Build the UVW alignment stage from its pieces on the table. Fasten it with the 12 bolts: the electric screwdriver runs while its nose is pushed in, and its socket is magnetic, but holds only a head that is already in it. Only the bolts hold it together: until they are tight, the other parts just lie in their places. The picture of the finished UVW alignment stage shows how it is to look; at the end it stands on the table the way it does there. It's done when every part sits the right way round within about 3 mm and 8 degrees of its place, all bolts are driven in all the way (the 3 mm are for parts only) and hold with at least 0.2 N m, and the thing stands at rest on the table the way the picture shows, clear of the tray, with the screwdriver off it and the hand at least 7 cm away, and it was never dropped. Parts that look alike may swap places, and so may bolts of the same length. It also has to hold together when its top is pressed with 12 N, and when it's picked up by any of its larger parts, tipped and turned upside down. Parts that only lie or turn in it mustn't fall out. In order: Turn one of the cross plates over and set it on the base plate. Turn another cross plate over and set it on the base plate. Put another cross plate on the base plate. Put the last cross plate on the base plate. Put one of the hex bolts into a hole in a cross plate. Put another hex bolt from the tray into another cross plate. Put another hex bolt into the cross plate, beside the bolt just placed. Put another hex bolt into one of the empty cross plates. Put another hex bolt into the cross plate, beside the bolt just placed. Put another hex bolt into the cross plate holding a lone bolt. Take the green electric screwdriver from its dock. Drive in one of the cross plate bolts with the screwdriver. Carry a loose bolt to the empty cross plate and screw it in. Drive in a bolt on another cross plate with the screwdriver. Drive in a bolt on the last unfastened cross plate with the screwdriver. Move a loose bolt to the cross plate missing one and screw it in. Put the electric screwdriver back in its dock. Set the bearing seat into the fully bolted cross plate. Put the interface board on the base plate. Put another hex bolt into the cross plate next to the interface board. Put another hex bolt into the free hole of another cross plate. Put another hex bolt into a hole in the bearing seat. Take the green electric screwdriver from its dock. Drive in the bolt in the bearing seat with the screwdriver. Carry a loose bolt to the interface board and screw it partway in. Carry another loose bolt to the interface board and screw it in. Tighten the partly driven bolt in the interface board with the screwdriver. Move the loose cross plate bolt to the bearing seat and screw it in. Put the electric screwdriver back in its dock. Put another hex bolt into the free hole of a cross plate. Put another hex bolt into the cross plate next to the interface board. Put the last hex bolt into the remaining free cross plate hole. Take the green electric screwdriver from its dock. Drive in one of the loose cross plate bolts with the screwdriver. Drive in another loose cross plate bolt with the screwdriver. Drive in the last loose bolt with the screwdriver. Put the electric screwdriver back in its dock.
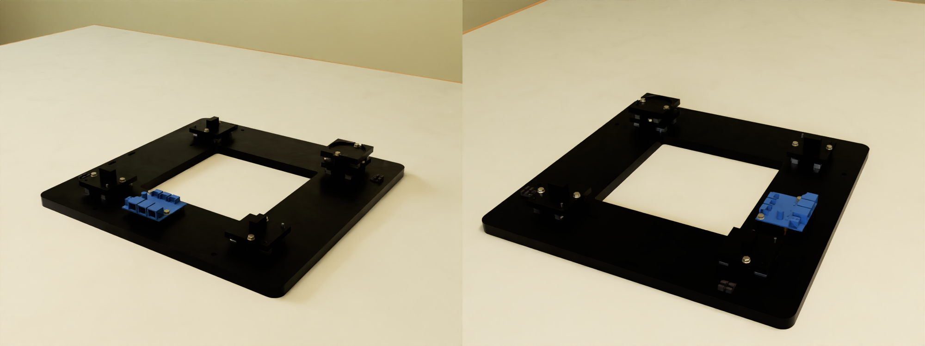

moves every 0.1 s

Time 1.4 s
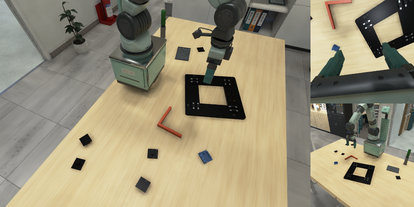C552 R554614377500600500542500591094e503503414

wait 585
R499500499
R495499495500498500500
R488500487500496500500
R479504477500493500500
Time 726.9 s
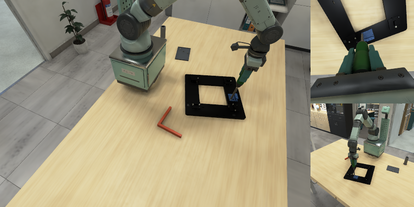C552 R602638395500600500530500595033e539528405

R500502501
R500501500
hold
hold
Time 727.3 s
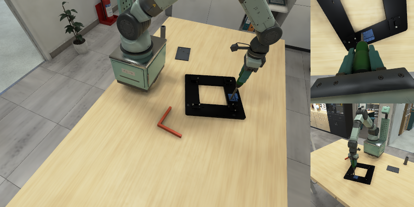C552 R602639395500600500530500595033e540529405

hold
hold
hold
hold
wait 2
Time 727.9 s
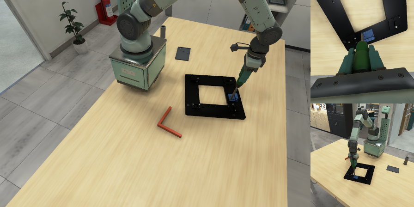C552 R602639395500600500530500595033e539529405

hold
hold
hold
hold
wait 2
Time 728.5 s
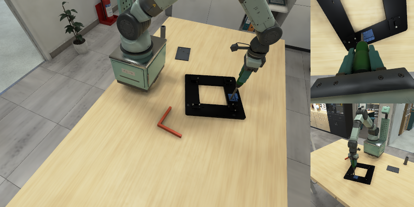C552 R602639395500600500530500595033e539529405

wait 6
R499500500
R499501499
R500501499
R500501500
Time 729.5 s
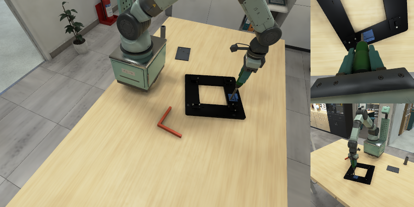C552 R602639395500600500530500595033e540529405

R500501500
R500501500
R500500500
hold
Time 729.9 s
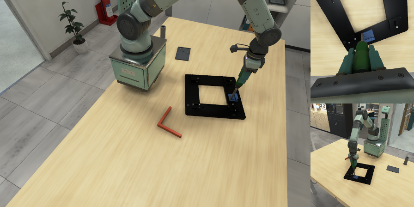C552 R602640395500600500530500595033e540529404

hold
hold
hold
hold
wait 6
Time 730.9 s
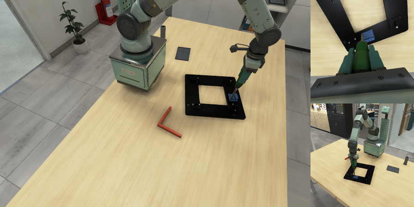C552 R602640395500600500530500595033e540529405

hold
hold
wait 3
R500500500
R499501500
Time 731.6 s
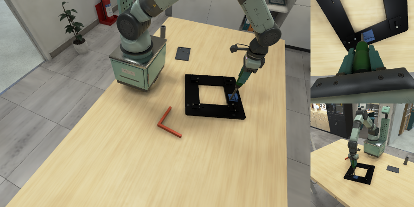C552 R602640395500600500530500595033e540529404

R499503500
R500504500
R500505499
R500506500
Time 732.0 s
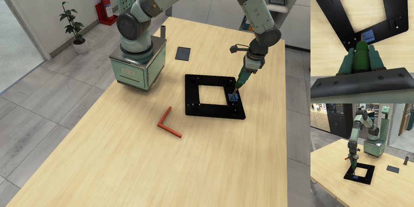C552 R602641395500600501530500595033e540530404

R499506500
hold
hold
hold
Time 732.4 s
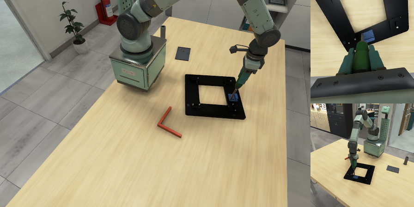C552 R602641395500600500530500595033e540530404

hold
hold
R499505500
hold
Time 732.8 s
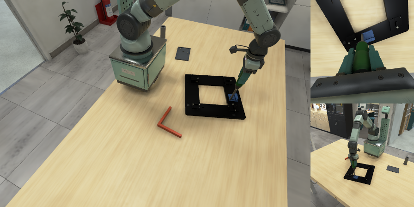C552 R602641395500600500530500595033e540530404

hold
R500505499
hold
hold
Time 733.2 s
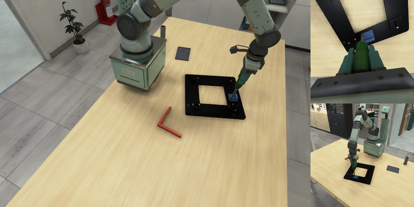C552 R602641395499600501530499595033e540530404

hold
hold
hold
hold
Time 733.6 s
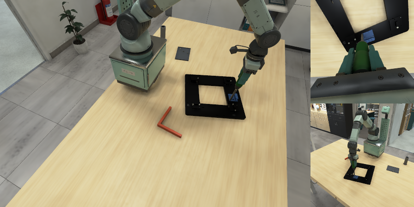C552 R602641395499600501530499595033e540530404

R499502500
R498498500
hold
R499501500
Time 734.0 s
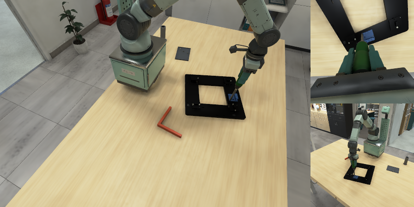C552 R602641395500600501530499595033e540529404

hold
hold
hold
hold
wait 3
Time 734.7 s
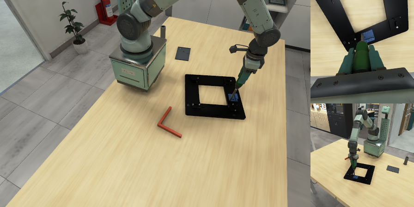C552 R602641395500600501530499595033e540529404

hold
hold
hold
hold
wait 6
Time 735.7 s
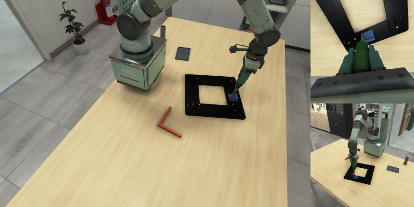C552 R602641395500600501530499595033e540529404

hold
hold
hold
hold
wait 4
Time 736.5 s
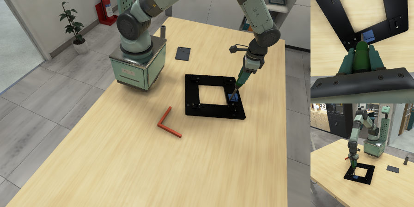C552 R602641395500600501530499595033e540529404

hold
hold
hold
hold
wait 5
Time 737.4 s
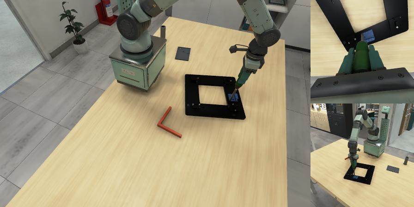C552 R602641395500600501530499595033e540529404

hold
hold
hold
hold
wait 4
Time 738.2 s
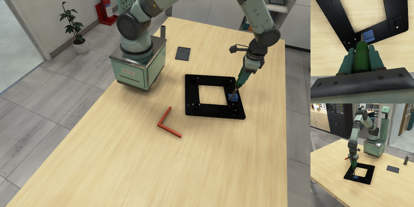C552 R602641395500600501530499595033e540529404

hold
hold
hold
hold
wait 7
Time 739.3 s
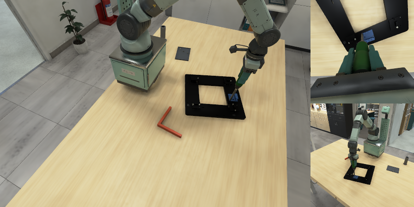C552 R602641395500600501530499595033e540529404

hold
hold
hold
hold
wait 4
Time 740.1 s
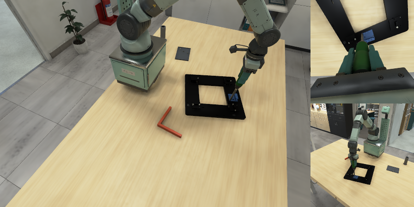C552 R602641395500600501530499595033e540529404

hold
hold
hold
hold
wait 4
